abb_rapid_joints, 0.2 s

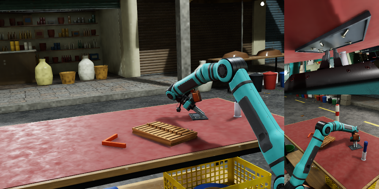R joints 4 34 79 -34 107 141, 818 -166 23, -62 -49 -61, 61 -79 0, 12. Base. Camera -666 1140 532, 85 -50 -19, -52 -85 -5
MoveAbsJ [3.6,34.5,79.2,-33.6,106.8,140.8], vmax, fine, tool0;
g_MoveTo 12.2;
Set_base [0.0,0.0,0.0];

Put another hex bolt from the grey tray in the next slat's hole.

MoveAbsJ [3.6,34.6,79.4,-33.5,106.5,141.0], vmax, fine, tool0;
Set_base [0.0,-0.1,0.0];
